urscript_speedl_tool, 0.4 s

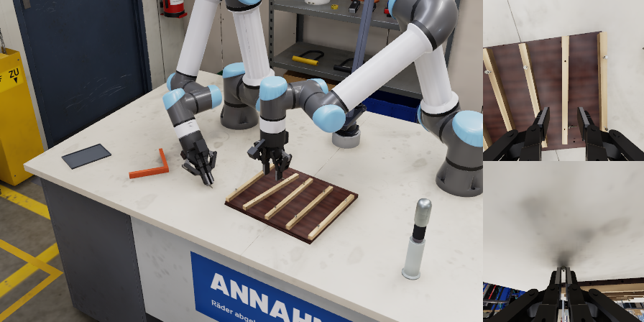R -130 998 1477, 37 80 -48, 79 0 61, 6. L 77 930 1410, 1 100 0, -70 1 71, 42. Camera 1026, -1 54 84, 100 2 0

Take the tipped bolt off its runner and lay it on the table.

speedl(in_tool([0.000, 0.000, 0.000, 0.00, 0.00, 0.00]), a=5) # right
rq_move(255) # right
speedl(in_tool([-0.002, 0.005, 0.003, 0.00, 0.00, 0.00]), a=5) # left
rq_move(129) # left
